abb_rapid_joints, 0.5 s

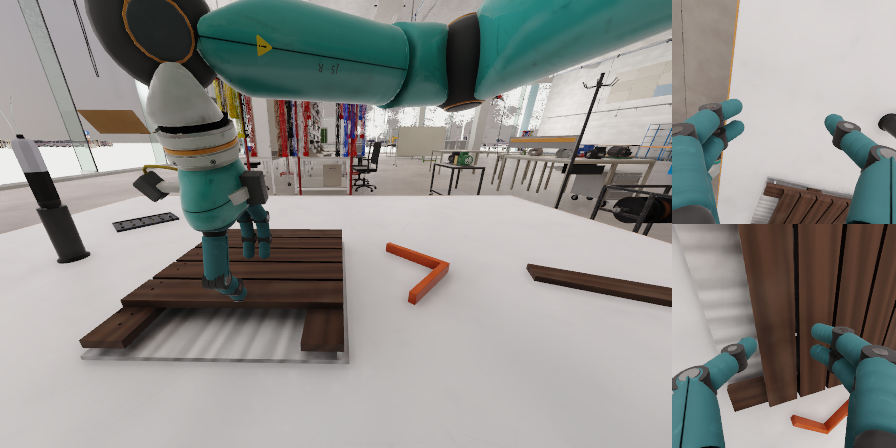R joints 96 43 -73 114 -113 97 -58, 462 -75 76, 25 -15 -96, 81 -50 29, 52, tips 0 -35 146, 12 34 147, -12 34 147. L joints 125 70 -116 68 -61 75 -1, 601 376 168, 0 0 -100, 96 -29 0, 79, tips 0 49 145, 12 -48 147, -12 -48 146. Torso joints 418. Base. Head -30 20. Camera 181 -47 230, 81 -47 -34, -50 -87 0
T_ROB_R: MoveAbsJ [95.7,43.3,-73.4,113.5,-113.4,97.0,-58.4], vmax, fine, tool0;
T_ROB_R: g_MoveTo 52.1;
T_ROB_R: Set_thumb [0.0,-35.3,145.9];
T_ROB_R: Set_index [11.5,34.0,146.7];
T_ROB_R: Set_middle [-11.5,33.8,146.8];
T_ROB_L: MoveAbsJ [125.0,69.5,-116.4,68.3,-60.6,74.5,-1.2], vmax, fine, tool0;
T_ROB_L: g_MoveTo 79.4;
T_ROB_L: Set_thumb [0.0,48.9,145.2];
T_ROB_L: Set_index [11.5,-47.5,146.6];
T_ROB_L: Set_middle [-11.5,-47.6,146.3];
Set_torso [418.4];
Set_base [0.0,0.0,0.0];
Set_head [-30.0,20.0];

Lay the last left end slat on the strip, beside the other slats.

T_ROB_R: MoveAbsJ [100.7,40.5,-66.9,102.0,-101.1,97.9,-67.0], vmax, fine, tool0;
T_ROB_R: g_MoveTo 67.5;
T_ROB_R: Set_thumb [0.0,-42.6,145.9];
T_ROB_R: Set_index [11.5,41.7,146.7];
T_ROB_R: Set_middle [-11.5,42.1,146.8];
T_ROB_L: g_MoveTo 80.1;
T_ROB_L: Set_thumb [0.0,48.6,145.1];
T_ROB_L: Set_index [11.5,-47.9,146.6];
T_ROB_L: Set_middle [-11.5,-47.9,146.3];
